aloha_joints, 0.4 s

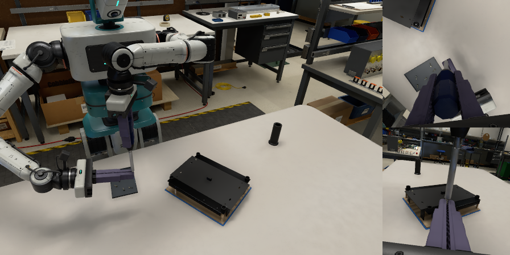R joints 34 54 -63 96 -26 40 -107, 439 -63 155, 17 97 -15, 99 -17 0, 2. L joints 102 2 -86 78 -79 97 -43, 441 -53 298, 0 -1 -100, 87 -49 0, 29. Torso joints 387. Base. Camera 1091 -165 782, -74 37 -57, 43 90 2
[1.773, 0.038, -1.495, 1.353, -1.381, 1.689, -0.749, 0.22, 0.587, 0.944, -1.104, 1.679, -0.451, 0.699, -1.863, 0.01, 0.387, 0.000, 0.000, 0.000]

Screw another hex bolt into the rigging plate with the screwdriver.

[1.790, 0.045, -1.542, 1.372, -1.362, 1.646, -0.180, 0.00, 0.578, 0.936, -1.101, 1.666, -0.449, 0.707, -1.877, 0.00, 0.393, 0.000, 0.000, 0.000]
